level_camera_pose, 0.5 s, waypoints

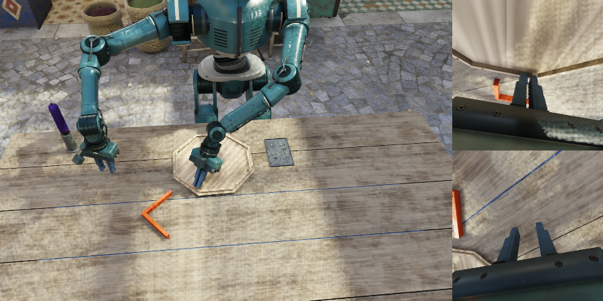R -411 952 768, 0 100 0, -97 0 26, 30. L -99 1028 759, -32 84 -43, 79 -2 -62, 6. Base. Camera 1064, 0 75 67, 100 0 0
R397738442500600500403500526030 L475757440468584457579498438006 B500500500

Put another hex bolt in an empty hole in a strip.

L475758440468584457579498438000
